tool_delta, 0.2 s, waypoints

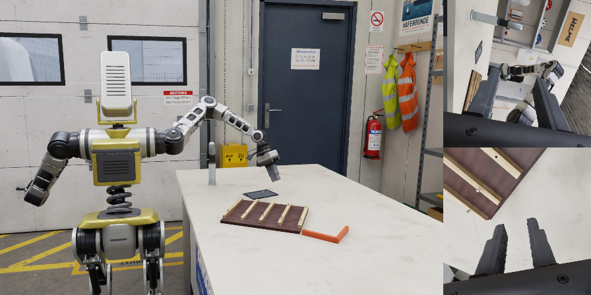R 247 422 1572, 36 90 -27, -42 41 81, 25. L -565 330 1777, 98 0 20, 0 -100 0, 40. Base. Camera 1301, 0 17 98, 100 0 0

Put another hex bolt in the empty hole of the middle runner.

R492527487502510468499 L500500500500500500500 B501500500
